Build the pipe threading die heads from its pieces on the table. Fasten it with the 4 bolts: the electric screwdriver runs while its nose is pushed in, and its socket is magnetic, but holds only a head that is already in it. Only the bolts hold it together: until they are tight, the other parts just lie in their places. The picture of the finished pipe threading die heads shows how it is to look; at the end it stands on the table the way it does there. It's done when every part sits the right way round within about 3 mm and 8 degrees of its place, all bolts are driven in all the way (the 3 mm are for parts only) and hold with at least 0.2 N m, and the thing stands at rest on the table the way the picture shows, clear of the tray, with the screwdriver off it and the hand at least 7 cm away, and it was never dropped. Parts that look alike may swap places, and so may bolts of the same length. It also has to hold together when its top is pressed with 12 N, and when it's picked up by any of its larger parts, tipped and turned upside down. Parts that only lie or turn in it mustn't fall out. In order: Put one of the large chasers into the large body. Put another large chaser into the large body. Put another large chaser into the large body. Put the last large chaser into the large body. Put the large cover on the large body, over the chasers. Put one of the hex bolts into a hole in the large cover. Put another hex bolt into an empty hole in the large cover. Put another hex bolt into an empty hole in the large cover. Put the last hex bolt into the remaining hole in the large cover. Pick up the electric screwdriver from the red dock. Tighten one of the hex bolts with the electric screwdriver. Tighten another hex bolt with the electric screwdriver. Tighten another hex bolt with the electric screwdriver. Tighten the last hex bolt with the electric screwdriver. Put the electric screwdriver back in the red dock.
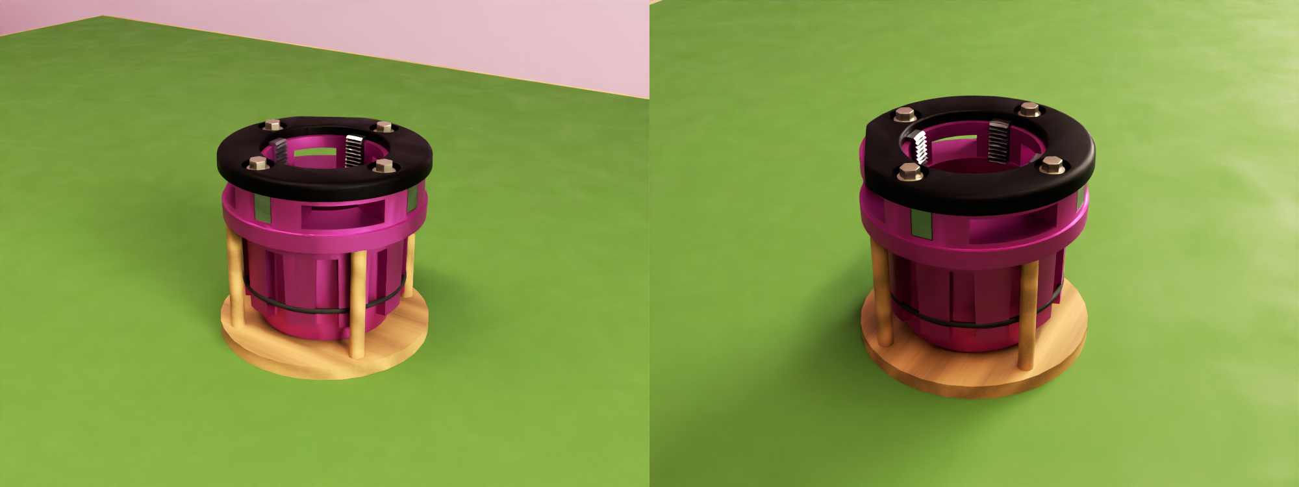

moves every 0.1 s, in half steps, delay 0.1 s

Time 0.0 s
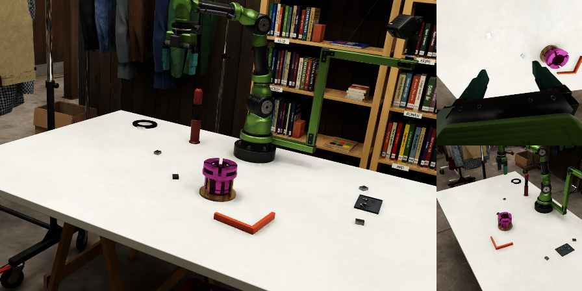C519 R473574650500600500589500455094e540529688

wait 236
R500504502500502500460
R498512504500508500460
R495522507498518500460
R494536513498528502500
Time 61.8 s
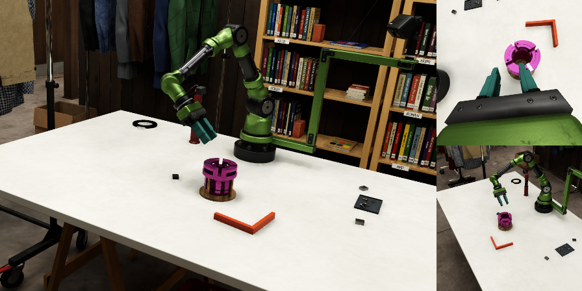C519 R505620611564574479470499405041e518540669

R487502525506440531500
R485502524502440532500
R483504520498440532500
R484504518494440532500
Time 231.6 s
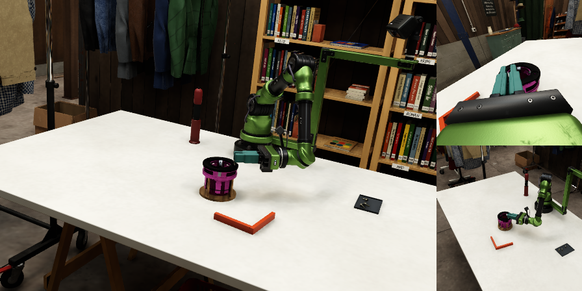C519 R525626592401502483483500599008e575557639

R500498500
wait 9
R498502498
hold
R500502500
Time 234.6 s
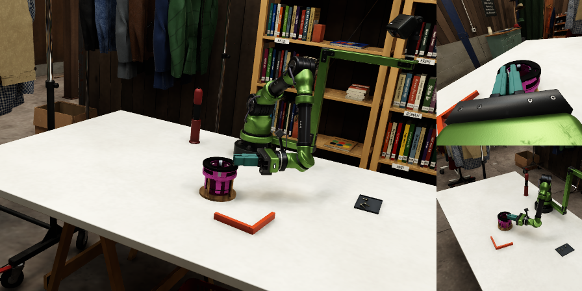C519 R525628592401502483483500599008e575558638

hold
hold
hold
R500500500500500500514
R500500500500500500510
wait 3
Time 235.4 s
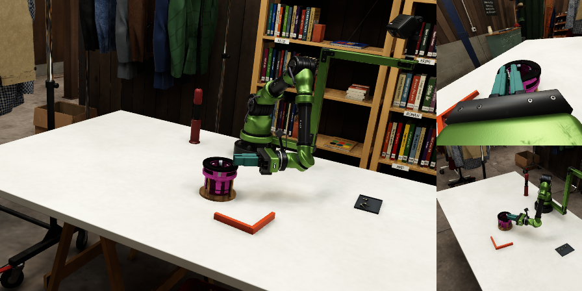C519 R525628592401502483483500599019e575558638

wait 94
R500498500
R500496500
R502490500
R506484501
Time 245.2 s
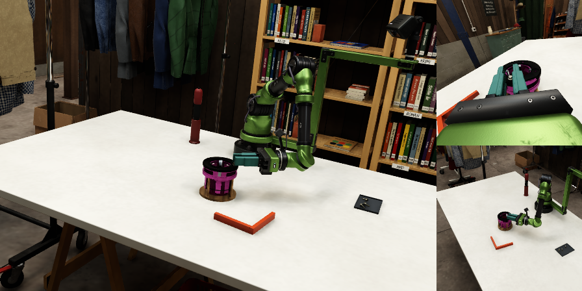C519 R525628592401502483483500599018e575558638

R514480502500496496500
R526478501501488492500
R540476499504480486514
R557474499506474483500
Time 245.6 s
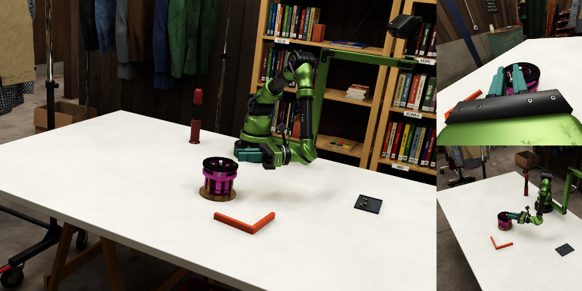C519 R528624592402505479479500598018e575553642

R575474499509466477500
R593476499512458471500
R605482501516452470500
R610490504520450470500
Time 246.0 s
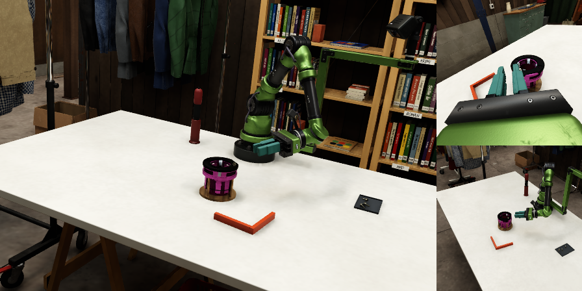C519 R544618592413523456455500589018e571541656

R612500504524448471500
R613508502528448471500
R614512504529448475500
R614516506531448478500
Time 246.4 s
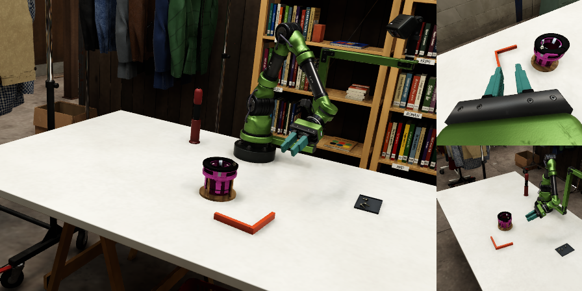C519 R569618593443550434424500565032e565533671

R614522510534448482500
R613526512534448484500
R613530512536448488500
R611534514537448493500
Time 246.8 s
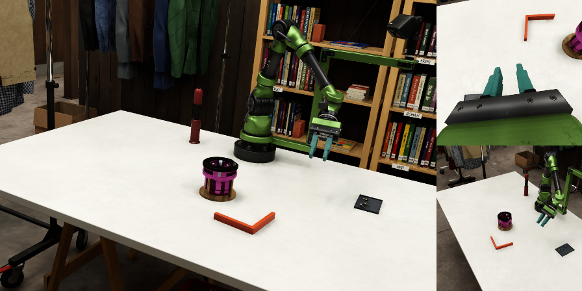C519 R594622595478572434405500531032e563532675

R607540515537450496500
R603546517534452498500
R597550516534454502500
R591552513534454504500
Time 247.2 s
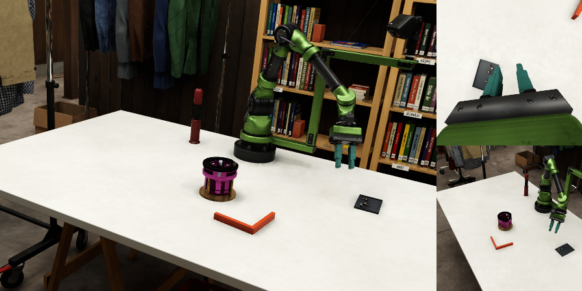C519 R618630598503588452400500493032e565535665

R581552514530458506500
R567550512523466507500
R551544510517474506500
R535538508512482503500
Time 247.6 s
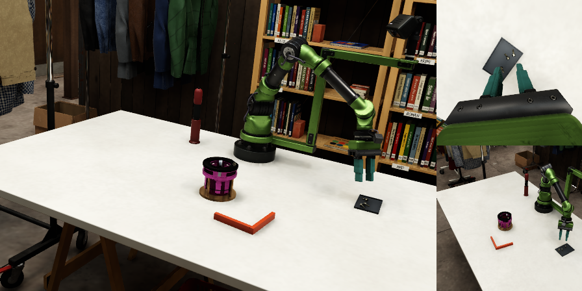C519 R635641601510596475407500463032e571547648

R523528507506488503500
R512518503
R504508500
R500504500
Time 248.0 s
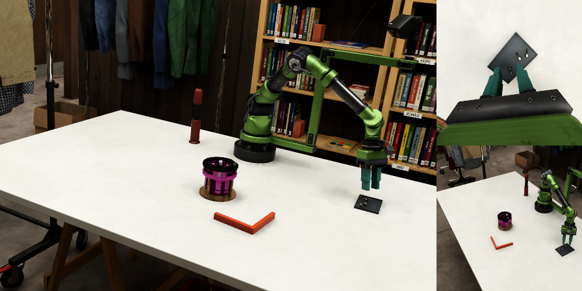C519 R641647603510598481411500454032e575553643

R500502500502500500500
hold
hold
hold
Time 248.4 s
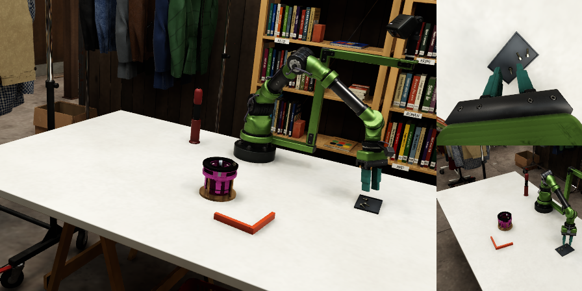C519 R641648603509598482411500454032e575553642

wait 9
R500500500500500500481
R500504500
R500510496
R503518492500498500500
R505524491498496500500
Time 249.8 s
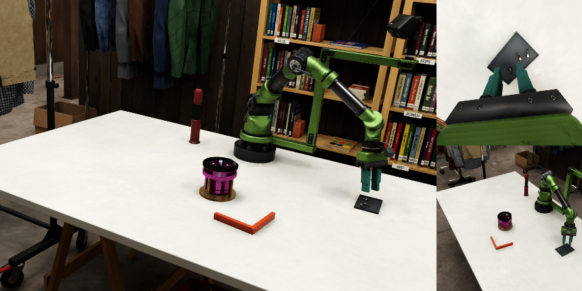C519 R641649602509598482411500454030e575554642

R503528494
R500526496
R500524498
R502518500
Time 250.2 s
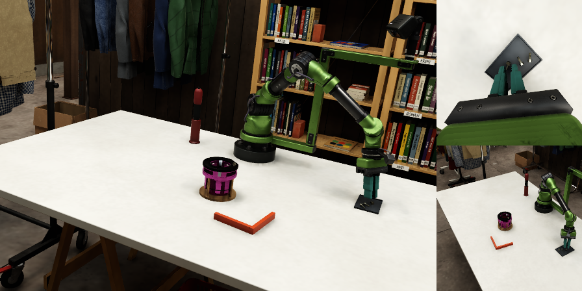C519 R642655601510598481412500453013e577557640

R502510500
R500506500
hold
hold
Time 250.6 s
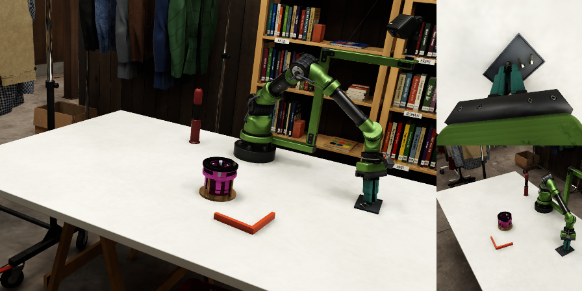C519 R642657601510598481412500453013e578558639

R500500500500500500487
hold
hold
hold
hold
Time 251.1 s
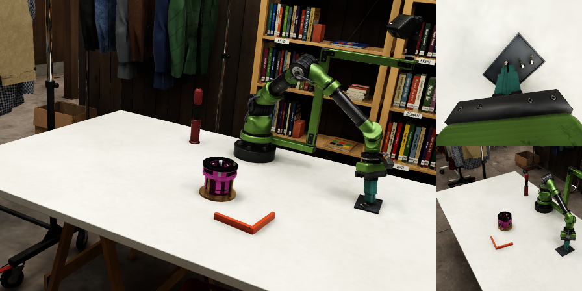C519 R642657601510598481412500453000e578558639

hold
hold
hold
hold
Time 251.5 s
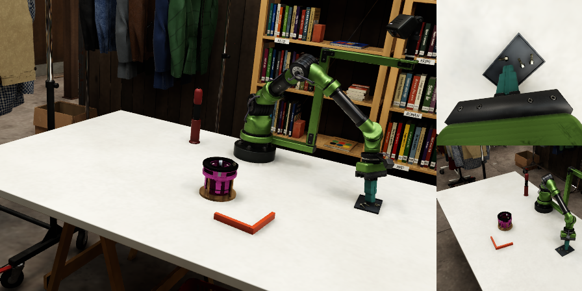C519 R642657601510598481412500453000e578558639

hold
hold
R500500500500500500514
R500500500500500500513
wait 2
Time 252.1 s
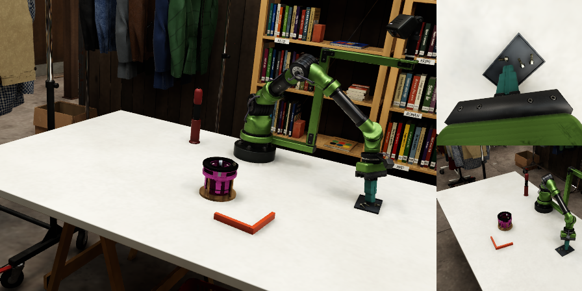C519 R642657601510598481412500453003e578558639

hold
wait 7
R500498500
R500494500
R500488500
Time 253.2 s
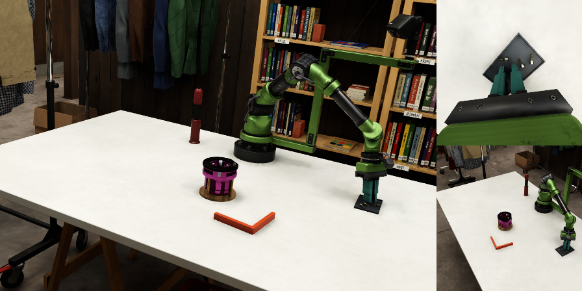C519 R642657601510598481412500453013e578558639

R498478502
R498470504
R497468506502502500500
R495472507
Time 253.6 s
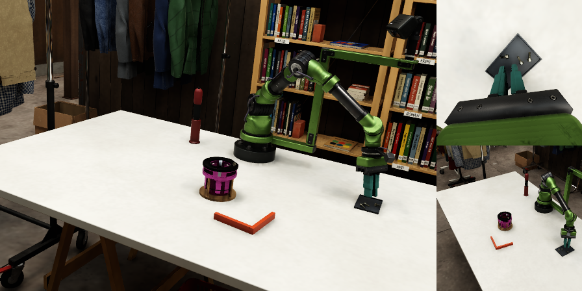C519 R642652602510598481412500453013e576556641

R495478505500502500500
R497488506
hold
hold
